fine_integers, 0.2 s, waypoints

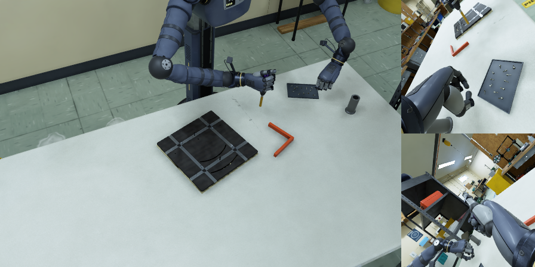R 478 -70 261, 27 96 12, 95 -28 15, 0, tips 66 95 80, 21 38 74, 5 33 66, -11 31 64, -29 43 73. L 552 188 68, 0 0 -100, -14 99 0, 0, tips 18 -36 106, 18 -58 108, 7 -44 74, -10 -40 66, -21 -39 59. Base. Camera 1246 -1119 1369, -49 41 -77, 64 77 0
47752,-7026,26110,-12492,-11134,-15892,0,6556,9534,7984,2142,3828,7363,523,3271,6574,-1123,3061,6415,-2873,4328,7334,55163,18832,6807,2172,-31297,72,15,1786,-3567,10639,1836,-5784,10771,659,-4382,7426,-978,-4012,6565,-2106,-3902,5920,0,0,0

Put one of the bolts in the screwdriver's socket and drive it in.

47735,-7019,26146,-12525,-11174,-15869,0,6402,9600,8014,2148,3803,7036,508,3465,6251,-1172,3144,6159,-2878,4301,7186,54535,18841,6092,-16,-31368,67,57,1778,-3580,10638,1828,-5753,10765,655,-4397,7435,-978,-4015,6563,-2141,-3905,6013,-3,1,1
